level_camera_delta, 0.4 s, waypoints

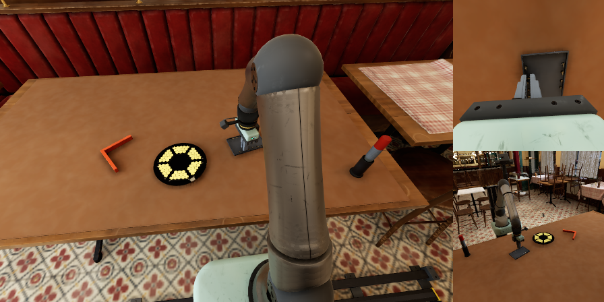R 74 624 543, 0 100 0, -36 0 93, 7. Base. Camera 652, 0 77 64, 100 0 0

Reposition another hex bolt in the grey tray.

R499509496499501500514 B500500500
